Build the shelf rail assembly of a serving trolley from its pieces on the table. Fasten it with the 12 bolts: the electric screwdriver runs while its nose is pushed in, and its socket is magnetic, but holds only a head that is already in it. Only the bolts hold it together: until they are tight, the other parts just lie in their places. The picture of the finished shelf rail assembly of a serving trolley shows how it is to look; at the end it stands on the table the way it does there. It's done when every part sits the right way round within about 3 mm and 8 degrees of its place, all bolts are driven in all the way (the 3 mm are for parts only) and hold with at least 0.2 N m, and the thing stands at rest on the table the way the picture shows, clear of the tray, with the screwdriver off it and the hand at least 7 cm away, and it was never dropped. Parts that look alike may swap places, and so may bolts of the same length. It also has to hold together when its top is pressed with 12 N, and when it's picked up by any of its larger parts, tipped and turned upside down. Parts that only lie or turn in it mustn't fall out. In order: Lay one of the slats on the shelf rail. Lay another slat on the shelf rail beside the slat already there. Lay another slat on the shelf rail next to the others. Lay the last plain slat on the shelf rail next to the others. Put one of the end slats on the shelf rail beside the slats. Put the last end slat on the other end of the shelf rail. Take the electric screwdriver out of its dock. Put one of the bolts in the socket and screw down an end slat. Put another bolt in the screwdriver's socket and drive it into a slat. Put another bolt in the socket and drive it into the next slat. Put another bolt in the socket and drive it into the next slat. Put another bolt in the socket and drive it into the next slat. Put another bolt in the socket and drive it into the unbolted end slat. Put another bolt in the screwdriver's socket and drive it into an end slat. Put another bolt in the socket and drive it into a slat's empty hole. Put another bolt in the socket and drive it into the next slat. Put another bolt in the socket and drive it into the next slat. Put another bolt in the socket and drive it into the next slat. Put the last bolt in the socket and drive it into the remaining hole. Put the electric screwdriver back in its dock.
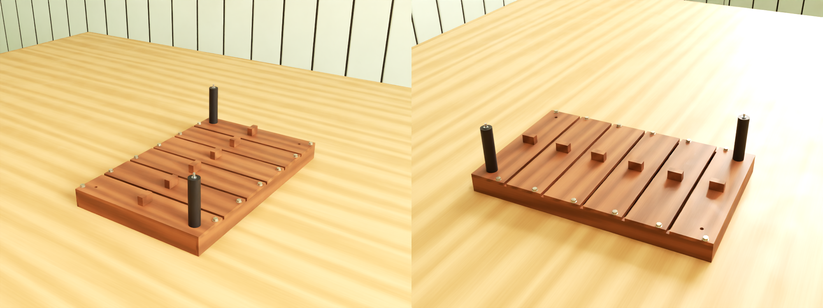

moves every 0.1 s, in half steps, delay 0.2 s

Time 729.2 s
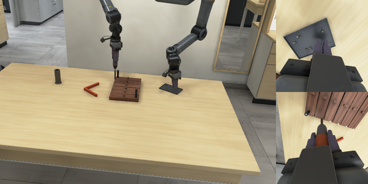C528 R471671681500600500540500408034e436556727 L580713668519598509541500409008e619626722

R498504498
hold
R498502500
hold
hold
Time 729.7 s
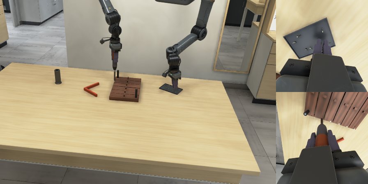C528 R470673681500600501540500408034e436557726 L579713667519598509541500409008e619626722

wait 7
R500498500
R500494500
R500492500
R498492498
R498498498
